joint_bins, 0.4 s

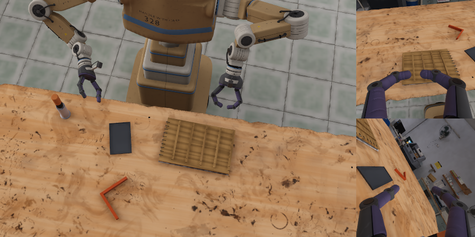R joints 63 70 -114 128 54 -17 84, 471 -261 156, 91 41 -1, 23 -50 83, 70, tips 0 -44 145, 0 43 145. L joints 140 56 -114 137 -69 -19 -106, 459 298 232, 74 -6 -67, -9 -100 0, 17, tips 0 17 130, 0 -16 130. Torso joints 384. Base. Camera 1127 183 1742, -37 -4 -93, -16 99 2

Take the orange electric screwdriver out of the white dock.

109 132 131 125 154 131 172 142 128 128 128 128 128 128 128 128 128 128 128 128 128 34 128 128 128 128 128 128 128 128 128 128
